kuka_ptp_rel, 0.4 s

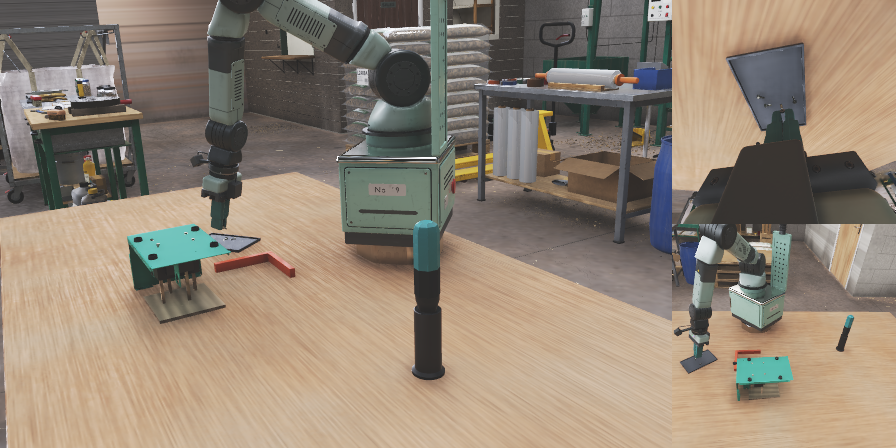R joints -23 51 -16 121 -65 -8 -93, 436 29 56, 22 -3 -97, 13 99 -1, 5. Camera -294 1335 479, 30 -91 -29, -95 -30 -5

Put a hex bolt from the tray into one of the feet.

PTP_REL {A1 -15.63, A2 -8.85, A3 -8.20, A4 3.54, A5 8.37, A6 3.89, A7 4.19}
GRIP(5.6)
